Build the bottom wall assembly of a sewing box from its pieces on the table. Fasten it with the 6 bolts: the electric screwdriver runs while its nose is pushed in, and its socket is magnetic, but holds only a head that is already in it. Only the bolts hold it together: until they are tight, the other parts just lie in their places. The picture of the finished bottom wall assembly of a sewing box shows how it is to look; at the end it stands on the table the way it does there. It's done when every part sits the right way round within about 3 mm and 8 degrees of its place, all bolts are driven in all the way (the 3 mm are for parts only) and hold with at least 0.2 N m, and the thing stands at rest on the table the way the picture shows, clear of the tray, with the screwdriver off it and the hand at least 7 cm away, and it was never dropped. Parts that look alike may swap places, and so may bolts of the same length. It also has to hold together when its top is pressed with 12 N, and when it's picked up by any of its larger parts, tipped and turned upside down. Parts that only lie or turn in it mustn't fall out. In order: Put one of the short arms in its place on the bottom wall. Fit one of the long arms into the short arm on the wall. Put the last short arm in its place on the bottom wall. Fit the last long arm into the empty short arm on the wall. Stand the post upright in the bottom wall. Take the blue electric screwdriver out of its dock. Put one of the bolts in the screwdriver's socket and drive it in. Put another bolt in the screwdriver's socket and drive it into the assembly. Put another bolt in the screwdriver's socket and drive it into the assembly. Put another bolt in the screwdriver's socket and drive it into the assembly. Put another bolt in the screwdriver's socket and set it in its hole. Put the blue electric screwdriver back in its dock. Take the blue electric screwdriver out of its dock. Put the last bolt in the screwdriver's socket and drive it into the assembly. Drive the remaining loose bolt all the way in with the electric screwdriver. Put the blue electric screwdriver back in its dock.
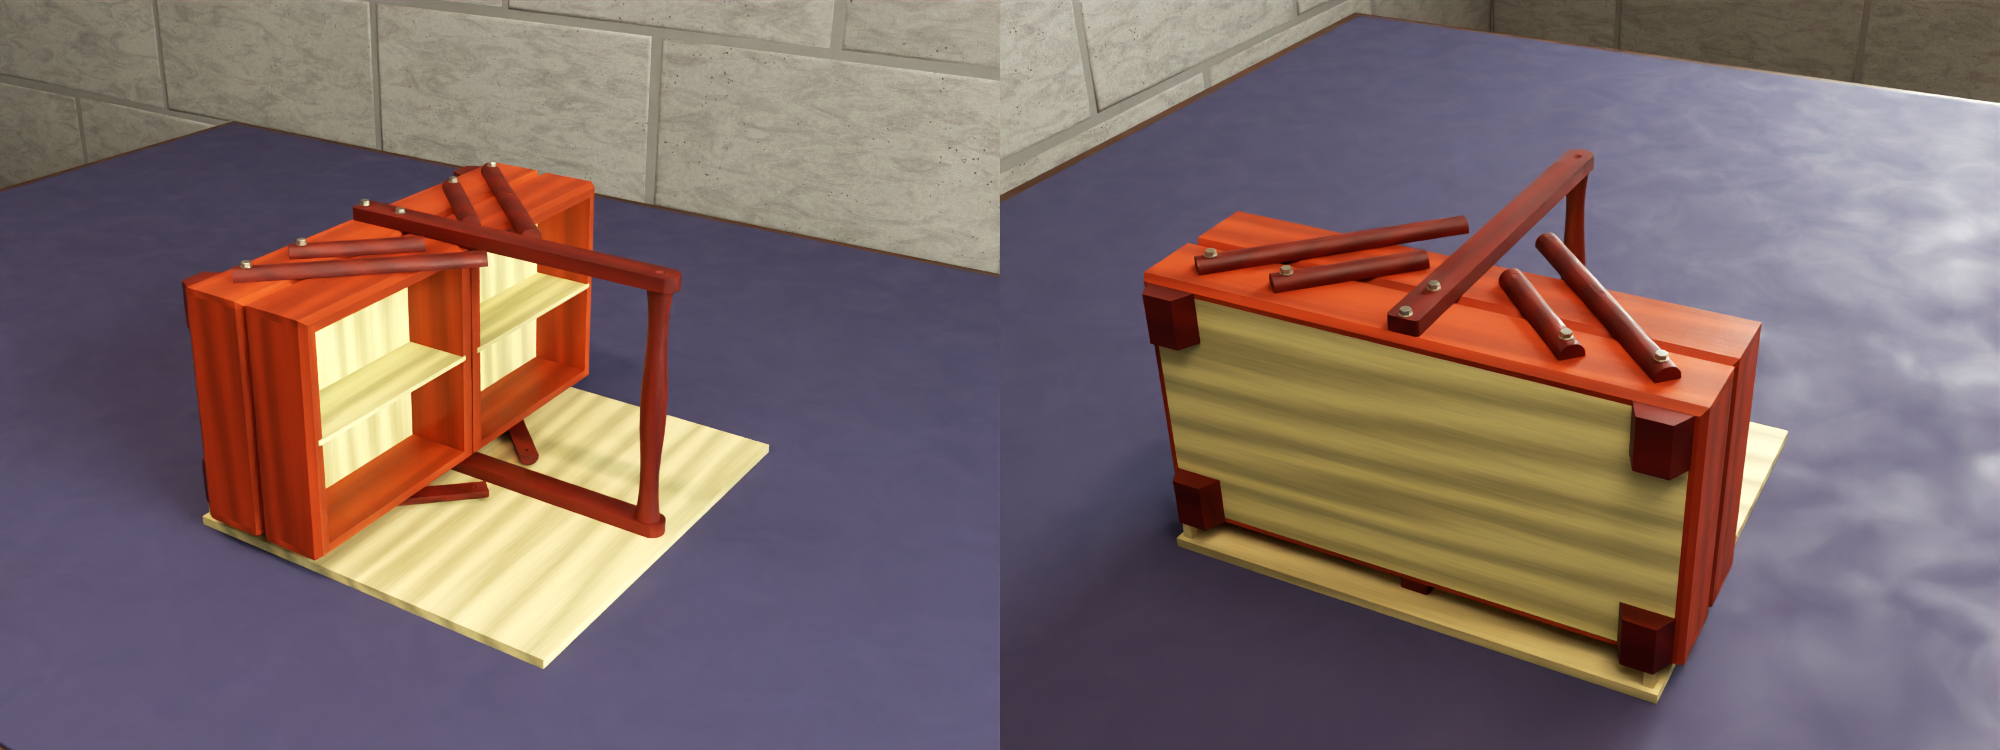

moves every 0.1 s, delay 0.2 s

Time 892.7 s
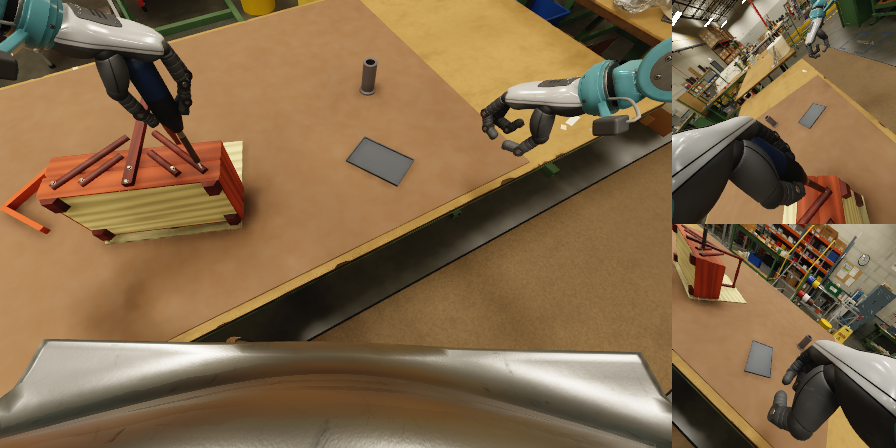C562 R568597342489599492443500582005t518533606i518562608m506543574e622564265 L440573337503600498426501433028t515482624i524439625m506439625e381564276

L501501500
hold
hold
L500500500
L499501500
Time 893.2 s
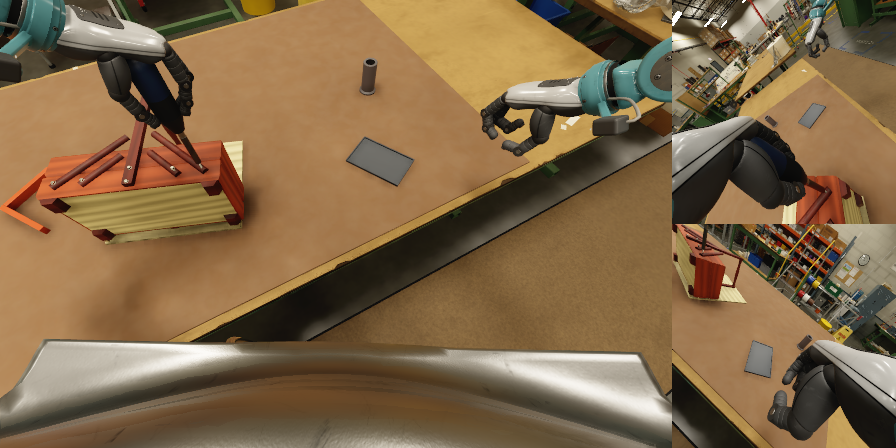C562 R568597342489599492443500582005t518533606i518562608m506543574e622564265 L440574337503600498426500433028t515482624i524439625m506439625e381564276

L499500500
hold
L500500500
L500501499
L500500499
hold
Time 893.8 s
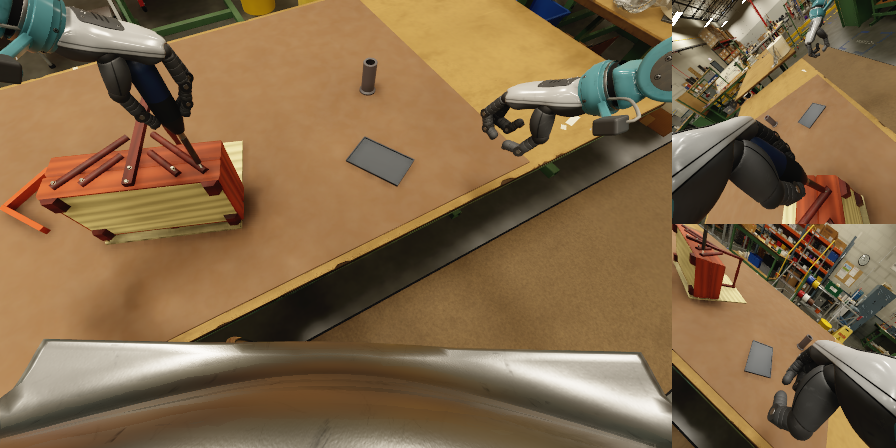C562 R568597342489599492443500582005t518533606i518562608m506543574e622564265 L440574337503600498426501433028t515482624i524439625m506439625e381564276

L501500500i498506498
L501501501
hold
L500499500
L499500500
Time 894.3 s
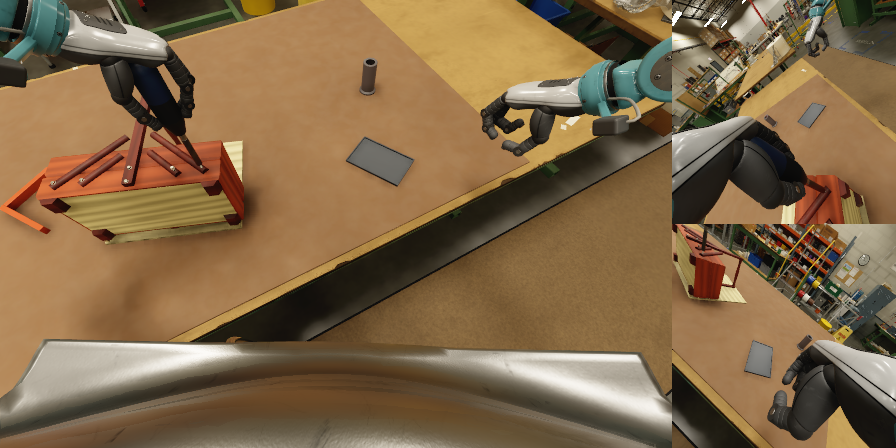C562 R568597342489599492443500582005t518533606i518562608m506543574e622564265 L440575337503600498426500433028t515482624i523439625m506439625e381565276

hold
hold
hold
hold
hold
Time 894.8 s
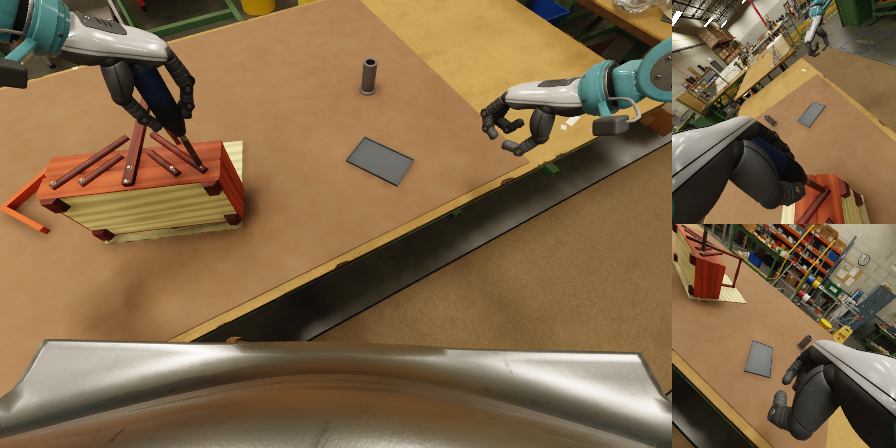C562 R568597342489599492443500582005t518533606i518562608m506543574e622564265 L440576337503600498426500433028t515482624i523439625m506439625e381565276

Le495494497
hold
hold
hold
L500500500
